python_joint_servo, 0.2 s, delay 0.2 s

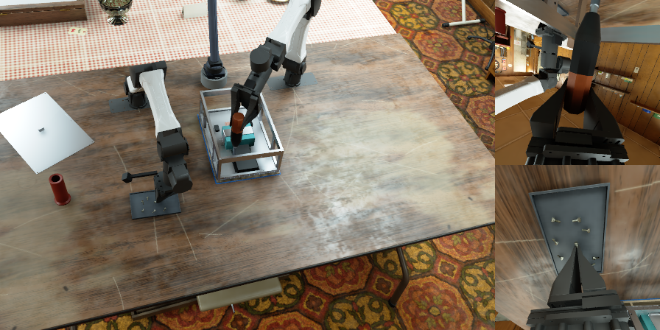R joints 6 42 71 66 92 -87, 507 -307 775, 1 -4 -100, -100 -4 0, 2. L joints 44 3 112 -5 92 1, 421 -43 961, 70 -64 -32, 67 74 0, 34. Camera 1401 -410 2071, -58 25 -78, 29 95 9
right.servo_j([0.098, 0.740, 1.240, 1.160, 1.613, -1.513])
right.gripper.move(0.002)
left.servo_j([0.769, 0.049, 1.946, -0.094, 1.598, 0.012])
left.gripper.move(0.034)

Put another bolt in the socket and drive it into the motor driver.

right.gripper.move(0.001)
left.servo_j([0.769, 0.051, 1.946, -0.094, 1.597, 0.011])
left.gripper.move(0.024)
